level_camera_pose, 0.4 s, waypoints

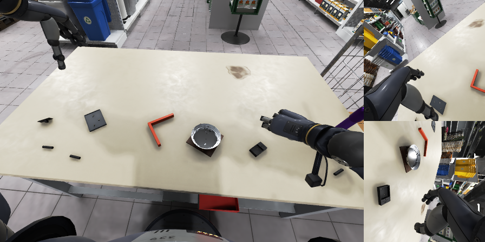R 335 431 306, 42 67 62, -86 8 50, 58, tips 15 10 125, 24 83 125, 6 83 125, -10 40 66, -21 39 59. L -303 223 408, 0 100 0, -7 0 -100, 96, tips 15 12 123, 21 -106 124, 4 -106 125, -13 -107 122, -28 -104 102. Base. Camera 1356, 0 80 60, 100 0 0
R584608327542567562414508550058t500500500i500500500m500500500r500500500l500500500 L424556352500600500493500400096t500500500i500500500m500500500r500500500l500500500 B500500500

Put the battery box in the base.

R584611325525593528427499569058t501500500
